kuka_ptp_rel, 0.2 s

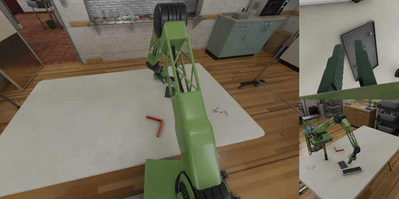R joints -14 50 97 -40 54 54, 867 70 49, -7 -55 -84, -15 -82 55, 20. Torso joints 587. Base. Head 2 48. Camera 18 197 747, 67 2 -74, 3 -100 0

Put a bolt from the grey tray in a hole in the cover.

PTP_REL {A1 -0.76, A2 0.15, A3 2.24, A4 -3.93, A5 1.47, A6 -8.10}
GRIP(23.8)
